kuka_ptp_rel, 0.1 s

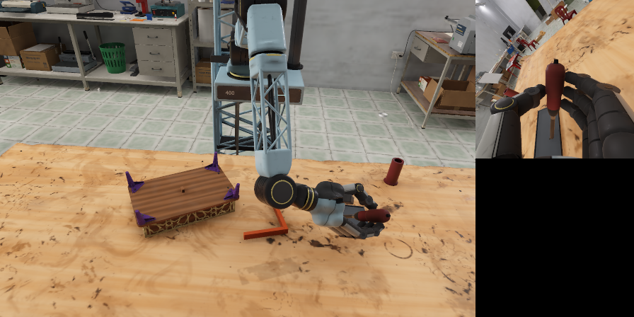R joints -6 57 3 91 75 70 -13, 727 363 119, -16 91 -37, 76 -13 -64, 29, tips 0 -28 176, 30 24 178, 0 24 178, -30 22 178. Torso joints 482. Camera 1359 60 702, -83 -6 -56, -8 100 2

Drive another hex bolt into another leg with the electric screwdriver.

PTP_REL {A1 -1.09, A2 -1.13, A3 -0.96, A4 1.40, A5 1.98, A6 -4.43, A7 4.28}
GRIP(13.7)
